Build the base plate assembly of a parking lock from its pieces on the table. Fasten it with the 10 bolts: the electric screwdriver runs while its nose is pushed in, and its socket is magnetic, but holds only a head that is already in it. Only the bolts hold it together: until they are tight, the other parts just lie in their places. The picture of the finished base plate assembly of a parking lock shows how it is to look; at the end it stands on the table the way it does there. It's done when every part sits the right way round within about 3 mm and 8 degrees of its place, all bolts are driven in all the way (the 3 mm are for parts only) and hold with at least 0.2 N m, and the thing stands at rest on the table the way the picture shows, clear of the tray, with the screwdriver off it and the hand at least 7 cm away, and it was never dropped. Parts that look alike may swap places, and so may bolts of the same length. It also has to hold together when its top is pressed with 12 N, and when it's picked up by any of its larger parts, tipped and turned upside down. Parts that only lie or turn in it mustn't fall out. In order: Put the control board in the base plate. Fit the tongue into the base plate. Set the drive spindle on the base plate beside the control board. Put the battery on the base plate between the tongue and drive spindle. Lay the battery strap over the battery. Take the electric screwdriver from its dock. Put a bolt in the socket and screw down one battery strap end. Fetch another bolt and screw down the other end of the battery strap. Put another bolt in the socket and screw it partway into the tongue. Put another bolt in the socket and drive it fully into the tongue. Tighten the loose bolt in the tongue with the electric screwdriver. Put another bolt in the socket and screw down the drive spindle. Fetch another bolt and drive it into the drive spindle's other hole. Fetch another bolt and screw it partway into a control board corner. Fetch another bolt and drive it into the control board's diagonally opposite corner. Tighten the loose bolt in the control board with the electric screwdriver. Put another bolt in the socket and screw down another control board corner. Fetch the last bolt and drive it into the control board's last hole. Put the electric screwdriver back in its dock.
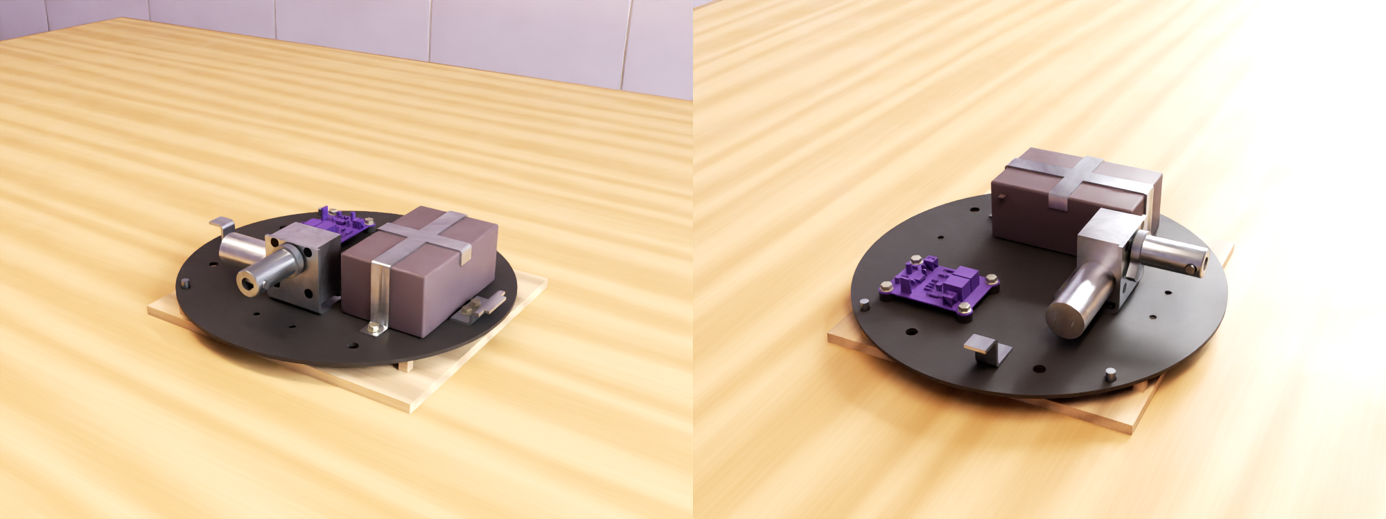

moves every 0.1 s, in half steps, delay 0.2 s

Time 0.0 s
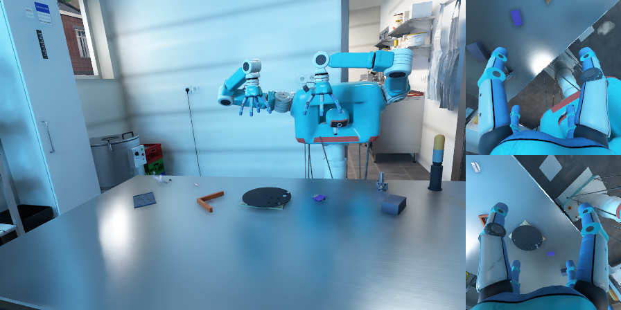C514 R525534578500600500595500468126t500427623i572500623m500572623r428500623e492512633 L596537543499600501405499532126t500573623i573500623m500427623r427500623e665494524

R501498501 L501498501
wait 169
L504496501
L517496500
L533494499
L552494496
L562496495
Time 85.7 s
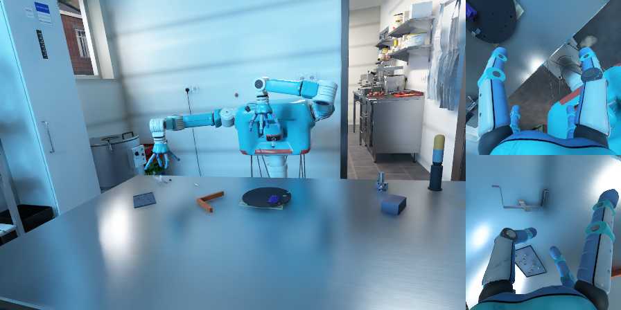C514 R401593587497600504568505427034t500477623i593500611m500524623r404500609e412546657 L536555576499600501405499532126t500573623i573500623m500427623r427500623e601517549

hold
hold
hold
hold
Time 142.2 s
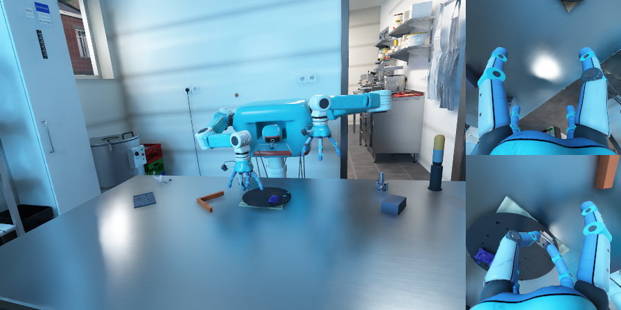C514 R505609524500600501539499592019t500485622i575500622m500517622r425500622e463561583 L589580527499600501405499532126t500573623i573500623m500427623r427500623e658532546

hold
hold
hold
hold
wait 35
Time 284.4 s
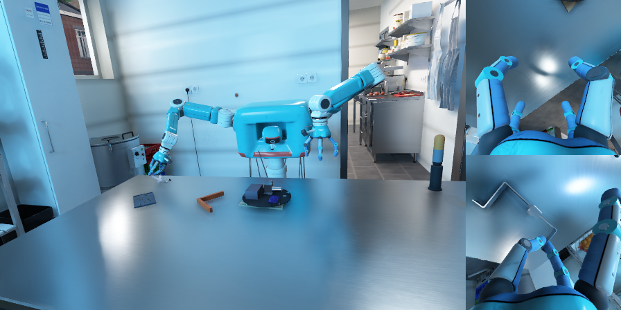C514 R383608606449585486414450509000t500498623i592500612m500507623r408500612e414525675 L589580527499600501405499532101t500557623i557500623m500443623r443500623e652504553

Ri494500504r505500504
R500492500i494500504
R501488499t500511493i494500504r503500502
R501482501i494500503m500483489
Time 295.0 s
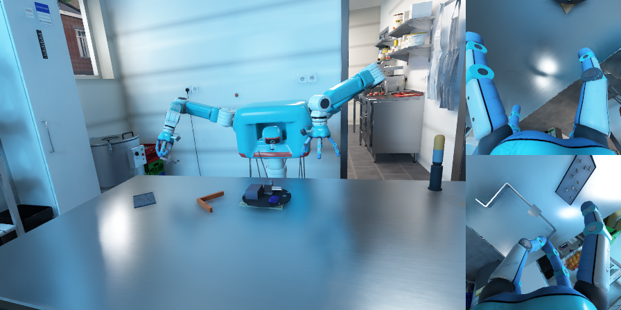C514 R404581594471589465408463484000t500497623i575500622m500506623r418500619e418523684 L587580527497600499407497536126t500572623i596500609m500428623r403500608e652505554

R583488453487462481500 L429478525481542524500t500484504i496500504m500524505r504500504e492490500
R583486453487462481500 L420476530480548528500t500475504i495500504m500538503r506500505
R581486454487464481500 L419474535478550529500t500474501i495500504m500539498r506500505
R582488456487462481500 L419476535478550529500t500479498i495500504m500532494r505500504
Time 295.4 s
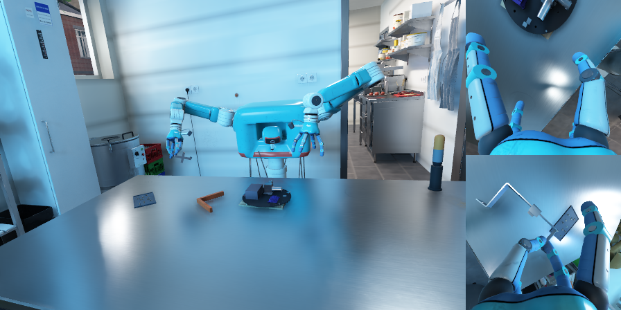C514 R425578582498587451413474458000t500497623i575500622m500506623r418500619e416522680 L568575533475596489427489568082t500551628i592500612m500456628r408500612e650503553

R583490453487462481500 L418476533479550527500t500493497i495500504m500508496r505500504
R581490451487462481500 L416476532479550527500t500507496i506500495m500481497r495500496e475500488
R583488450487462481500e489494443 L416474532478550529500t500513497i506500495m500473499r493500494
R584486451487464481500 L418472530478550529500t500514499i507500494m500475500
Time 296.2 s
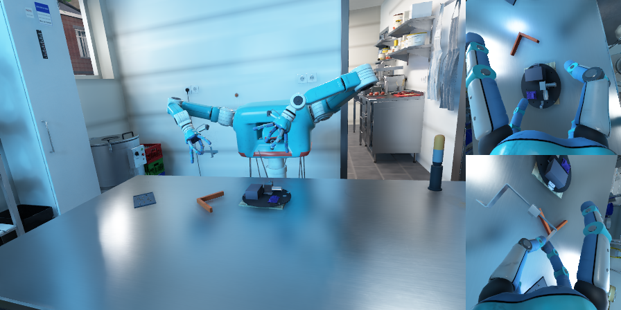C514 R461575561548572449441484421000t500497623i575500622m500506623r417500619e412522655 L532565546432574496494500600078t500545623i596500609m500454623r407500611e639507546

R580486456486464483500 L421478527480546528500t500506500e451538473
R570490460489468483500 L419486523481542524500t500505500m500495500
R554490467492476489500 L428500520486530517500t500503500r498500498
R538492476494484491500e505530459 L438516516493516510500r496500496
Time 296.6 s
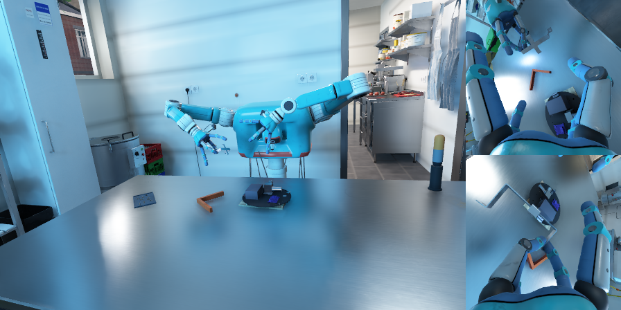C514 R480572550571559461464483409000t500497623i575500622m500506623r417500619e413526638 L511561552420559514530518594099t500557623i596500608m500444624r408500612e628516540

R523492489496490496500 L450518515497508506500
R507496499 L465518512
L482510507
L494502503
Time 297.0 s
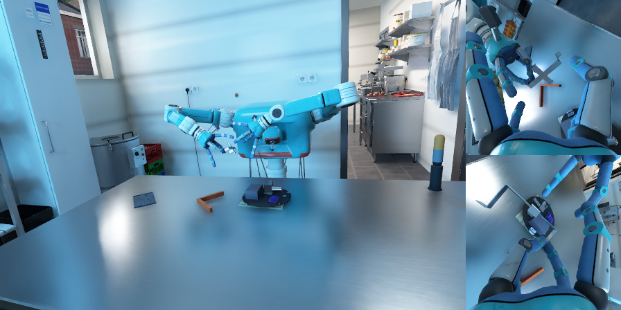C514 R484572548574556464469481407000t500497623i575500622m500506623r417500619e414530632 L502565555419556517534521591103t500559623i596500608m500442624r408500612e617521537

hold
hold
L501498501
hold
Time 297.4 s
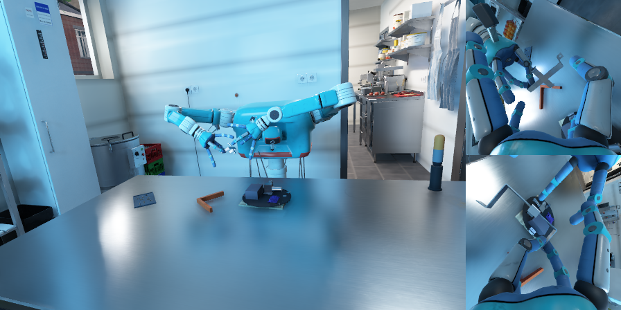C514 R484572548574556464469481407000t500497623i575500622m500506623r417500619e414530632 L501566555419556517534521592103t500559623i596500608m500442624r408500612e616521537

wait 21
L499498501
L490504501497500503500
L480512503496500504500e477492503
L476514504496500504500
L477514505
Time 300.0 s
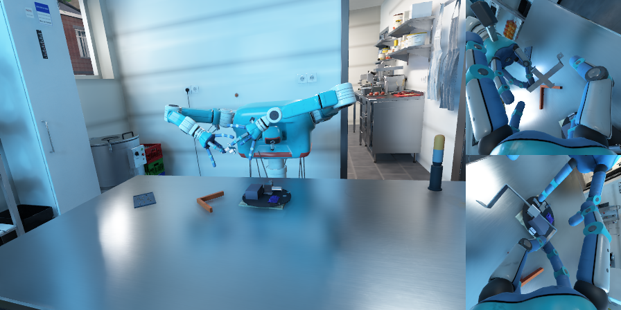C514 R484572548574556464469481407000t500497623i575500622m500506623r417500619e414530632 L499567555418555516534523591103t500559623i596500608m500442623r408500612e613521537

L479512504
L482506504
L490502504
hold
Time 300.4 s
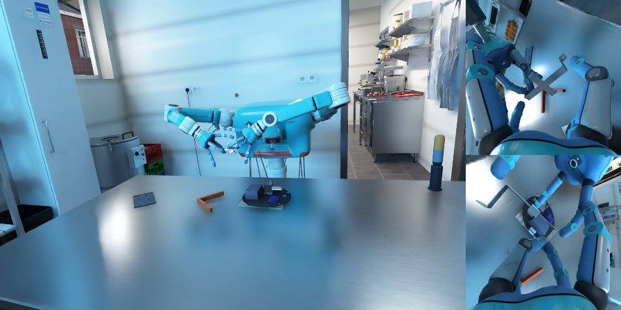C514 R484572548574556464469481407000t500497623i575500622m500506623r417500619e414530632 L494570555418555516534525591103t500559623i596500608m500442623r408500612e608522538

R501496501
hold
hold
hold
Rt500511493
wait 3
L499498501
L497500503
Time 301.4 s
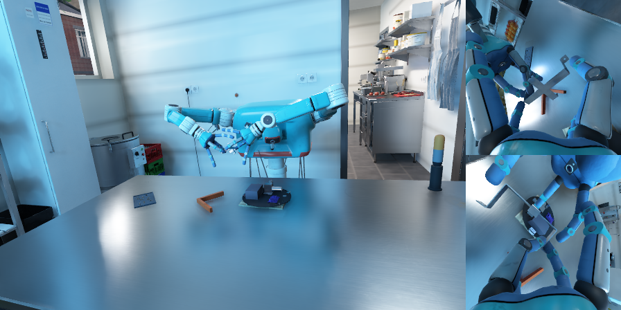C514 R484572548574556464469481407000t500497623i575500622m500506623r417500619e414530632 L494571555418555515533525591103t500559623i596500608m500442623r408500612e607522538

L497500503500502500500t500494500m500504500
hold
Lm500504500
L500496503m500504500
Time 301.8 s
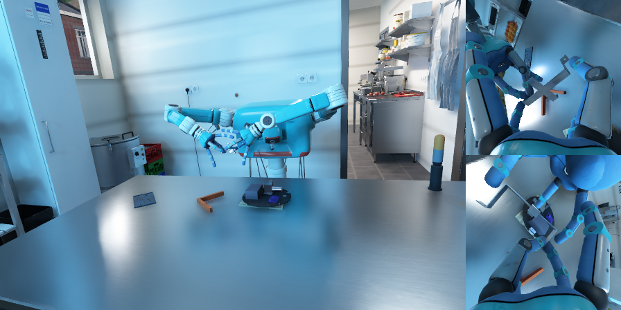C514 R484572548574556464469481407000t500497623i575500622m500506623r417500619e414530632 L493571555418555516534525591095t500554623i596500608m500445623r408500612e607523538

Lt500499500m500504500
Lt500499500m500504500
Lt500497500m500504500
Lt500497500m500504500
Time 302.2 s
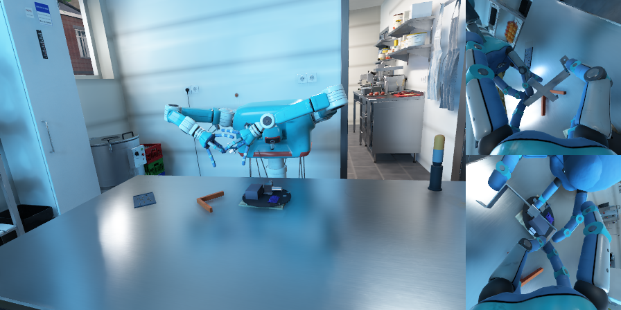C514 R484572548574556464469481407000t500497623i575500622m500506623r417500619e414530632 L493571555418555516534525591090t500552623i596500608m500449623r408500612e607523538

Lt500497500m500504500
Lt500499500m500502500
Lt500496500i498500502m500508500r497500497
Lt500492500i495500504m500514499r500500499
Lt500491500m500515499r503500502
Lt500489499i495500504m500516498r504500503
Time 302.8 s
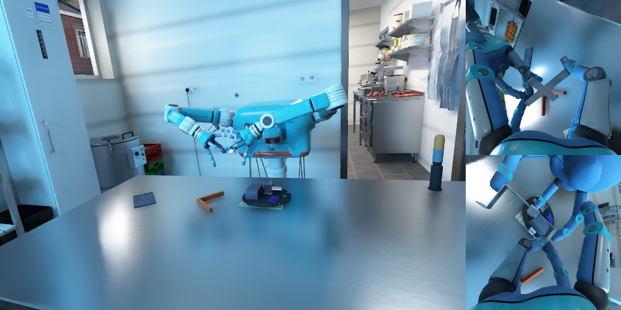C514 R484572548574556464469481407000t500497623i575500622m500506623r417500619e414530632 L493571555418555516534525591085t500550623i593500611m500452623r410500613e607523538

Li495500504r503500502
Li495500504r501500501
Li494500504
Li494500504r499500499
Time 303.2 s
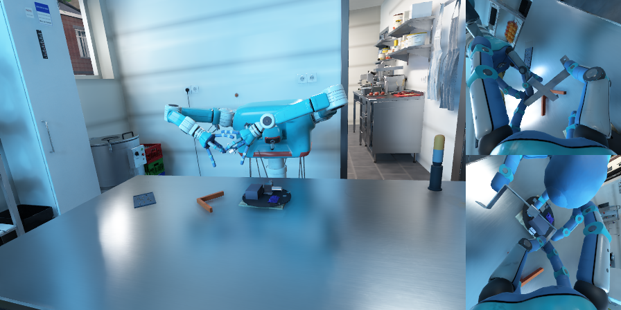C514 R484572548574556464469481407000t500497623i575500622m500506623r417500619e414530632 L493571555418555516534525591085t500550623i589500615m500452623r416500618e607523538

Li494500504
Li494500503
Li495500503r503500502
Lr504500502
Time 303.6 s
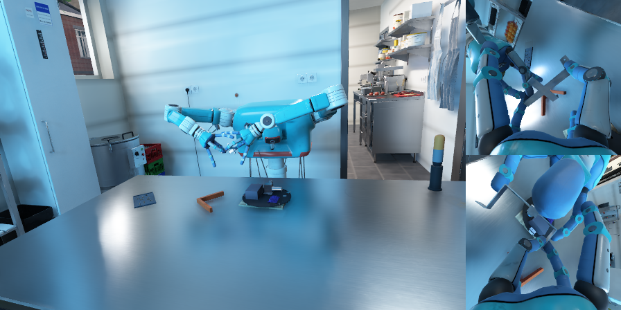C514 R484572548574556464469481407000t500497623i575500622m500506623r417500619e414530632 L493571555418555516534525591085t500550623i581500620m500452623r415500617e607523538

Li496500502
Li498500501
Lr503500501
Li499500500r504500502
Lr504500502
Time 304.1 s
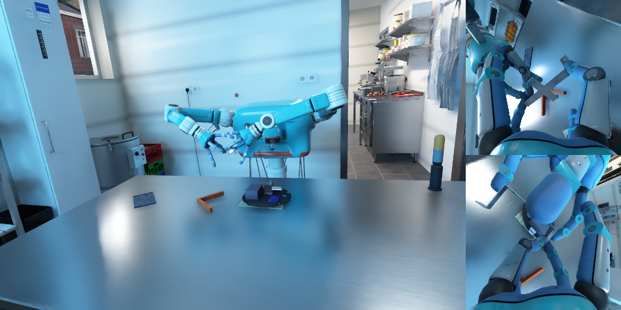C514 R484572548574556464469481407000t500497623i575500622m500506623r417500619e414530632 L493571555418555516534525591085t500550623i578500621m500452623r421500620e607523538

Lr504500502
Li499500500
hold
hold
hold
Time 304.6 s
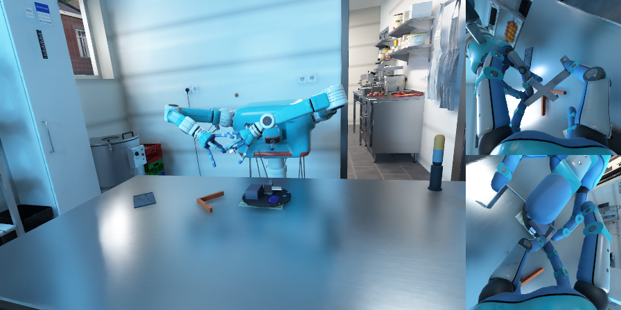C514 R484572548574556464469481407000t500497623i575500622m500506623r417500619e414530632 L493571555418555516534525591085t500550623i575500622m500452623r425500622e607523538

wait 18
Rt500506496m500490494r499500499
Rt500501500m500499500r499500500
Rt500499500m500501500
Rt500498500m500503500r499500499
Rt500497499m500504499
Rt500491499i505500498m500507499r497500498
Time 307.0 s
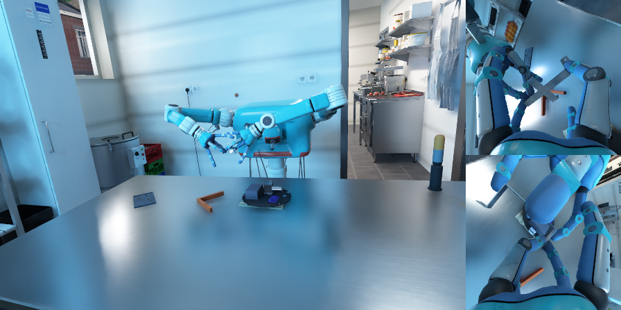C514 R484572548574556464469481407000t500495624i575500622m500508623r418500619e414530632 L493571555418555516534525591085t500550623i575500622m500452623r425500622e607523538

Rt500489499i511500494m500508500r492500494
Rt500492500i512500494m500505501r490500493
Ri511500493r490500493
Ri511500492r493500494
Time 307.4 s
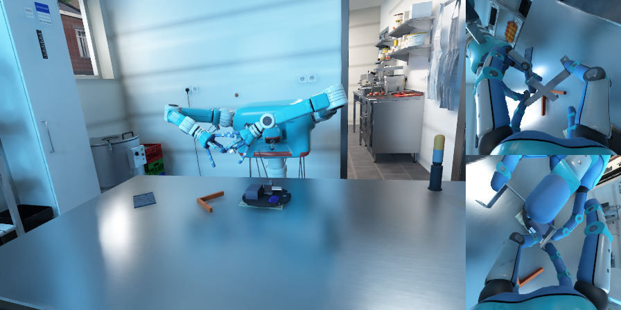C514 R484572548574556464469481407016t500485623i584500618m500515623r412500615e414530632 L493571555418555516534525591085t500550623i575500622m500452623r425500622e607523538

Ri505500496
Rr497500497
R496492504i504500497r498500498e497510506
R486484511r498500498
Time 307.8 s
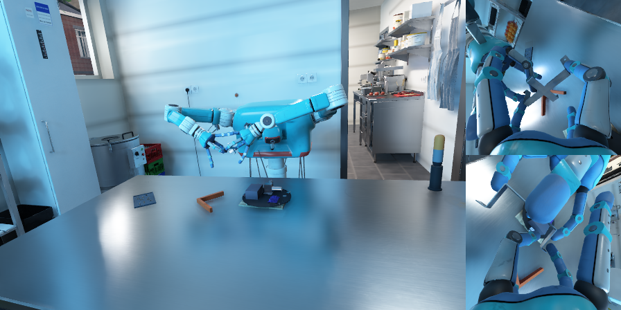C514 R484572548574556464469481407018t500484623i591500613m500515623r408500612e414530632 L493571555418555516534525591085t500550623i575500622m500452623r425500622e607523538

R473474518i503500497e490508527
R462462524i503500497r496500496
R457466525
R466474519
